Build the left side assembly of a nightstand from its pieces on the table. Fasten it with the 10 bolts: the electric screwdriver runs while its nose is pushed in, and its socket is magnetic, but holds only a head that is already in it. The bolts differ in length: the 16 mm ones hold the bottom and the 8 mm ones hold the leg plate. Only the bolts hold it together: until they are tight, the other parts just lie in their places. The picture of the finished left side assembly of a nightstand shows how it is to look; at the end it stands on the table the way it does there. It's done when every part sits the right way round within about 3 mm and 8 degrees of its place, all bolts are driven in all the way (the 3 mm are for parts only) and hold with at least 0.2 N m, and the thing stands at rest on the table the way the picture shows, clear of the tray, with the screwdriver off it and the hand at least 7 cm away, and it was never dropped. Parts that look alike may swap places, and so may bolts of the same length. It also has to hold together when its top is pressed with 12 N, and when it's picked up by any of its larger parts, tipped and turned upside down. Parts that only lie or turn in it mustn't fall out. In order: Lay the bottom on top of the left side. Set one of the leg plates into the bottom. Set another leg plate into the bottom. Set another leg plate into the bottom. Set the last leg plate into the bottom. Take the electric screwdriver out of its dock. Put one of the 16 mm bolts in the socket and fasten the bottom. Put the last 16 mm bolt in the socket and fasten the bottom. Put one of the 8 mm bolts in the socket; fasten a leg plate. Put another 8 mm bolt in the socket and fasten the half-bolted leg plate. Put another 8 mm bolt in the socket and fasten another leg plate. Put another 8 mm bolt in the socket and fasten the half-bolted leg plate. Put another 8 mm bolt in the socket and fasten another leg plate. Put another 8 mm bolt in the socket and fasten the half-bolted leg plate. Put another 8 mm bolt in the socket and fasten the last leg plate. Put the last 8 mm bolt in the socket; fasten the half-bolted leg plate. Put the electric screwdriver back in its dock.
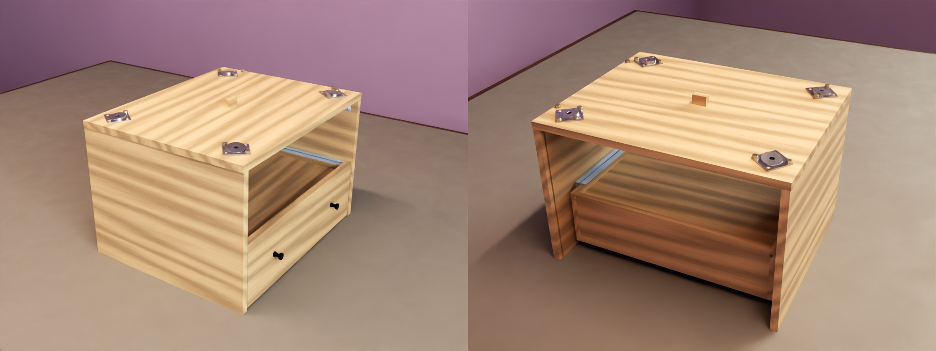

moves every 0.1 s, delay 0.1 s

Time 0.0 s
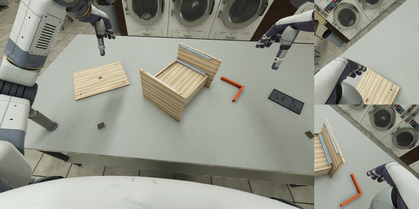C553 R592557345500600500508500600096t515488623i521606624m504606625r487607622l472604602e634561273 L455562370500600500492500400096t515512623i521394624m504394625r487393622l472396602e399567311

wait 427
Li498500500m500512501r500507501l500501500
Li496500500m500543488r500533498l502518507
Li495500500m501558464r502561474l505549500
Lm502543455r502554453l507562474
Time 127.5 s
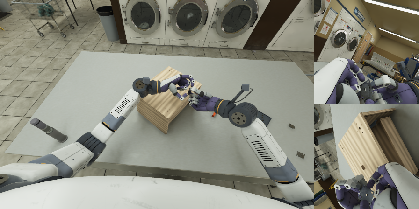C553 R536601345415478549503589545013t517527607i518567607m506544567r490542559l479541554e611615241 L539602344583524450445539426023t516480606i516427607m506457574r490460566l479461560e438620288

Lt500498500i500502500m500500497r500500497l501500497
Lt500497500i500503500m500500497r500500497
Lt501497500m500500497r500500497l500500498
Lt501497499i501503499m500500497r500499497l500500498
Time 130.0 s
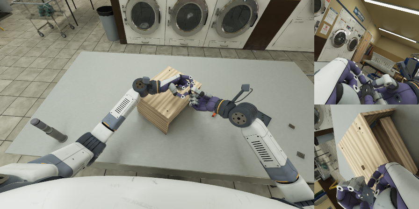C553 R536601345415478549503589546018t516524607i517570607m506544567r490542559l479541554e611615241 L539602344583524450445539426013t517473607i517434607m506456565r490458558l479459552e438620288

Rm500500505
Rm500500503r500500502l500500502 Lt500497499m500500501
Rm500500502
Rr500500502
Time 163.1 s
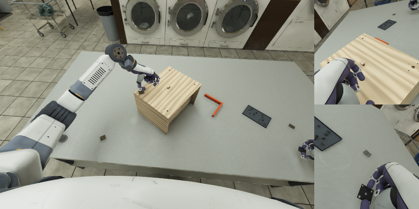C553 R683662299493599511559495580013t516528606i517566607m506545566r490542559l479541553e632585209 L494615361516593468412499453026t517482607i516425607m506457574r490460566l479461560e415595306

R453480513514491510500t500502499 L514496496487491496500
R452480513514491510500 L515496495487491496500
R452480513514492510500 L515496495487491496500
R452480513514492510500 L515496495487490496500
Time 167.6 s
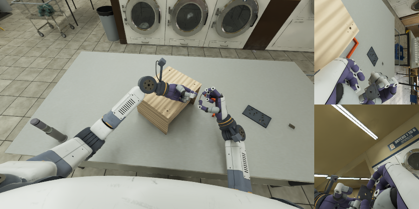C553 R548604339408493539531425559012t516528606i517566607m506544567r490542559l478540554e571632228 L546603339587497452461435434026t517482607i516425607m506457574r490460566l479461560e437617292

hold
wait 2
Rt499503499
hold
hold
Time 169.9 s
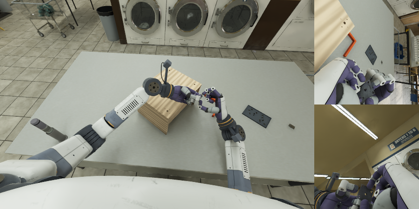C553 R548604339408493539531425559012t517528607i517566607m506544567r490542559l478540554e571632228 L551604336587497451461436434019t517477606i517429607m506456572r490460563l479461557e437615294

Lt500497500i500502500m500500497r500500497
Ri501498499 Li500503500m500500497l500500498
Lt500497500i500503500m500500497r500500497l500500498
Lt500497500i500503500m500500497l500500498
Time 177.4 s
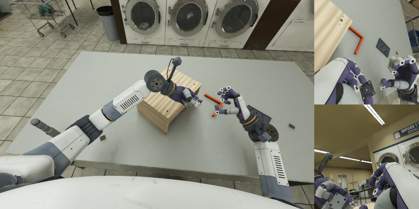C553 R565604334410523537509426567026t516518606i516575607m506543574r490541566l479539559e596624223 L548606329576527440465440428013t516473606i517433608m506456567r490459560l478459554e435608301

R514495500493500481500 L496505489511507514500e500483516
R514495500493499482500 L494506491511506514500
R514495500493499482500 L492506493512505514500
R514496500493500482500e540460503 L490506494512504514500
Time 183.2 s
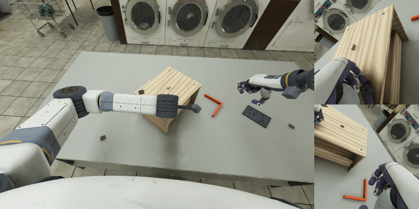C553 R594600333499600500450499587026t516518606i516575607m506543574r490541566l479539559e642569241 L514628335496600501491501400013t517473607i517434607m506456567r490459560l478459554e431586317

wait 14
L500502500
L500504500
hold
Lt500499500i500502499
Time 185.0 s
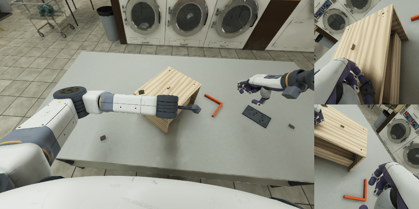C553 R594600334499600500450499587026t516518606i516575607m506543574r490541566l479539559e642569241 L514628335496600502491501400013t517473606i517433607m506456567r490459560l478459554e431586317

L500505500500500500500i500501500
Lt500502500i500499500
hold
Li500499501
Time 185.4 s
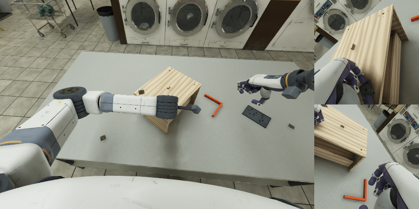C553 R594600334499600500450499587026t516518606i516575607m506543574r490541566l479539559e642569241 L514628335496600502491502400013t517473606i517433607m506456567r490459560l478459554e431586317

Lt500503501i500497501
Lt499507501i499493501m500500501r500500501l500500501
L500505500t500508502i499491501m500500504r500501503l500500502
Lt500508502i498491502m500500505r500502503l500500502
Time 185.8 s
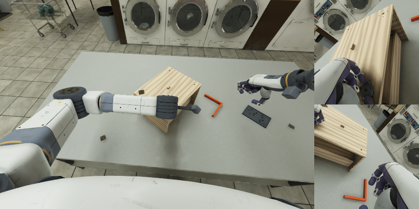C553 R594600334499600500450499587026t516518606i516575607m506543574r490541566l479539559e642569241 L514629335497600502491502400018t516477605i517430606m506457568r490459560l478459555e431586317

Lm500500505r500501504l501501504
Lt500509502i499493502r500500503
Li499493502m500500502l500501503
Lt501509501r500500501
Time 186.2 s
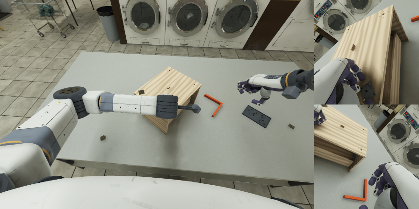C553 R594600334499600500450499587026t516518606i516575607m506543574r490541566l479539559e642569241 L515628336497600502491502400025t515480606i516423607m506457573r490460565l479460559e431586317

Li499496501r500500501
Lt501502500i500502500
Lt501499499i501504499m500500497r500499498l501500498
Lr500500497
Lt501499500m500500497r500500497l501500497e506557465
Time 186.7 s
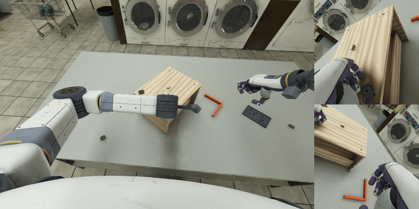C553 R594600334499600500450499587026t516518606i516575607m506543574r490541566l479539559e642569241 L515628336497600502491501400027t516481606i516422607m506457573r490460565l479461559e431586317

Li500502500m500500497r500500497
Li500501501l500500498
Lr500499499
Lm500500501
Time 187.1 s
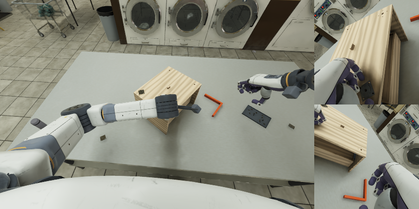C553 R594600334499600500450499587026t516518606i516575607m506543574r490541566l479539559e642569241 L515628335497600501491501400023t517479606i517425606m506457569r490460561l479461556e433600309

Lr500500501l500500501
Lm500500502r500500502
hold
Lm500500502l500500501
Lr500500501l500500501
Ll500500501
Lm500500501r500501501l500500501
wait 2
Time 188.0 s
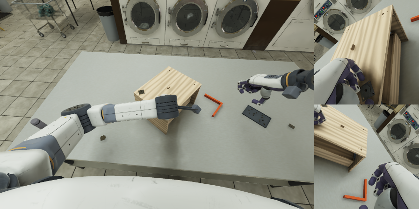C553 R594600334499600500450499587026t516518606i516575607m506543574r490541566l479539559e642569241 L515628335497600502491502400023t517480606i517426606m506457573r490460565l479461558e433600309

hold
Lr500500501
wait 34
L498502500t500501501m500500501l500500501
L498495500i499499501
L494485501t499502501m500500501r500500501
L487474502500502500500m500500501
L475472504500505500500
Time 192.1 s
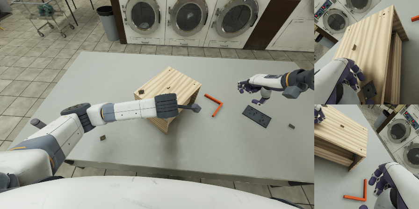C553 R594600333499600500450499587026t516518606i516575607m506543574r490541566l479539559e642568241 L514627335496600501491501400024t517480606i516425607m506457573r490460565l479461559e432599309

L461478506500508499500
L451484508499510499500e441482489
L446487508499511499500
L445487508499511499500
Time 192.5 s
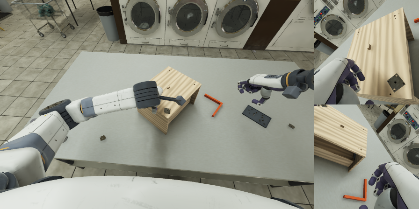C553 R594600334499600500450499587026t516518606i516575607m506543574r490541566l479539559e641568241 L502617337497600502483501402026t516481607i516425607m506457574r490460566l479461559e416593308

L446488507499511500500
L447488507500511500500
L446488507500511499500
L445488508499511499500
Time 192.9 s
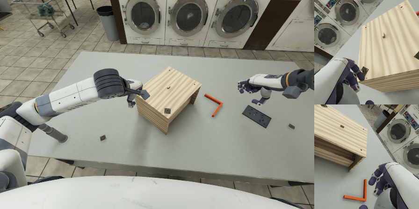C553 R594600334499600500450499587026t516518606i516575607m506543574r490541566l479539559e642568241 L476611340497600501465500406026t516481607i516425607m506457574r490460566l479461559e391583296

L446488508499511499500
L445487508500511499500
L445487507500511499500
L446488508499511499500
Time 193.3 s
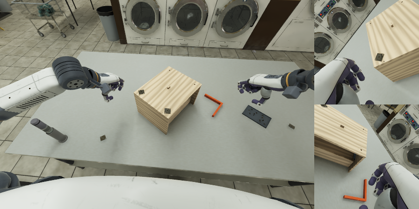C553 R594600333499600500450499587026t516518606i516575607m506543574r490541566l479539559e642568241 L454606343499600501450500413026t516481607i516425607m506457574r490460566l479461559e373569278

L450489508499510499500
L459491507500508500500
L471494505500506500500
L484497502500504500500
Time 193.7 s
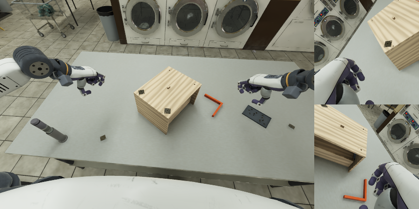C553 R594600334499600500450499587026t516518606i516575607m506543574r490541566l479539559e642568241 L433601346500600501439500421026t516481607i516425607m506457574r490460566l479461559e366557265

L494499501
hold
hold
hold
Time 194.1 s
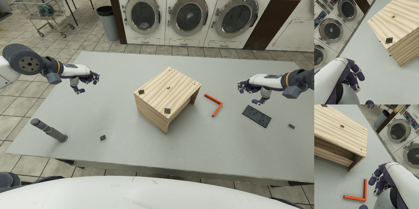C553 R594600334499600500450499587026t516518606i516575607m506543574r490541566l479539559e642568241 L429600347500600501436500423026t516481607i516425607m506457574r490460566l479461559e365555263

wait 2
B500494500
B500483500
B500471500
B500459500
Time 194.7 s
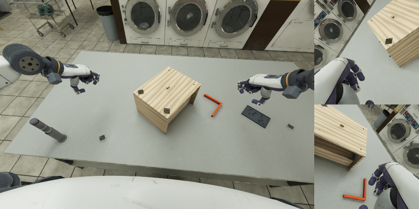C553 R595599333500600500450500587026t516518606i516575607m506543574r490541566l479539559e643568241 L430601347500600501436501423026t516481607i516425607m506457574r490460566l479461559e366555263

B500450500
B500442500
B500437500
B500434500
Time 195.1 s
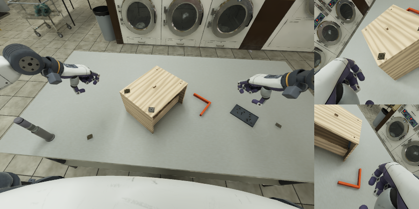C553 R594600333499600500450500587026t516518606i516575607m506543574r490541566l479539559e642568241 L429600347500600501436500423026t516481607i516425607m506457574r490460566l479461559e365555263

B500432500
B500435501
B500438501
B500444500
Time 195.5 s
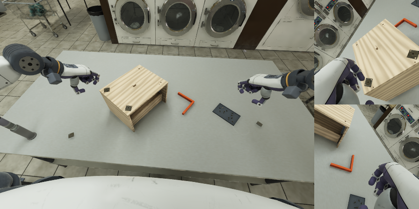C553 R594600334499600500450499587026t516518606i516575607m506543574r490541566l479539559e641568241 L429600347500600501436500423026t516481607i516425607m506457574r490460566l479461559e364556263

B500453500
B500463500
B500474500
B500486500
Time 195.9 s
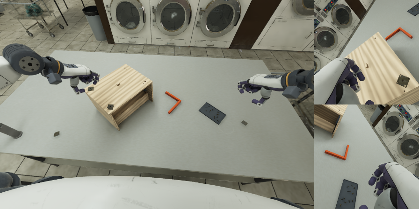C553 R594600334499600500450499587026t516518606i516575607m506543574r490541566l479539559e641568241 L429600347499600501436500423026t516481607i516425607m506457574r490460566l479461559e364556263

hold
hold
hold
hold
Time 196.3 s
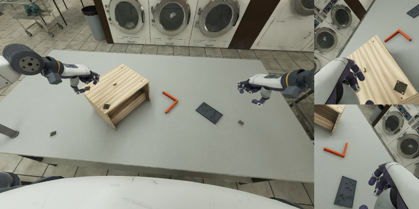C553 R594600334499600500450499587026t516518606i516575607m506543574r490541566l479539559e641568241 L429600347500600501436500423026t516481607i516425607m506457574r490460566l479461559e364556263

hold
hold
hold
hold
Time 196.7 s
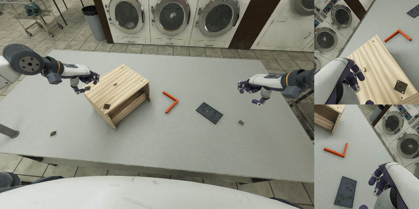C553 R594600334499600500450499587026t516518606i516575607m506543574r490541566l479539559e641568241 L429600347500600501436500423026t516481607i516425607m506457574r490460566l479461559e364555263

hold
hold
hold
hold
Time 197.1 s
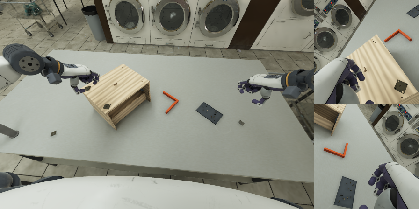C553 R594600333499600500450499587026t516518606i516575607m506543574r490541566l479539559e642568241 L429600347500600501436500423026t516481607i516425607m506457574r490460566l479461559e365555263

hold
hold
hold
hold
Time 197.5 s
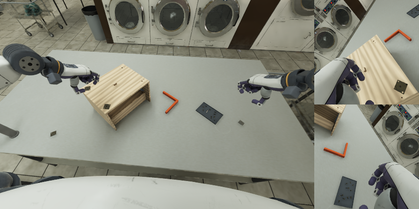C553 R594600333499600500450499587026t516518606i516575607m506543574r490541566l479539559e642568241 L429600347500600501436500423026t516481607i516425607m506457574r490460566l479461559e365555263

R503505501
R506511502500499500500
R512521503500498500500
R518530504500498500500
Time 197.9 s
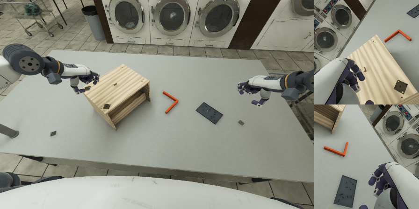C553 R595602334499600500450500586026t516518606i516575607m506543574r490541566l479539559e642569240 L429600347500600501436500423026t516481607i516425607m506457574r490460566l479461559e365555263

R523538506500497500500
R525543507500497500500
R526545507501497500500
R526544507501496500500
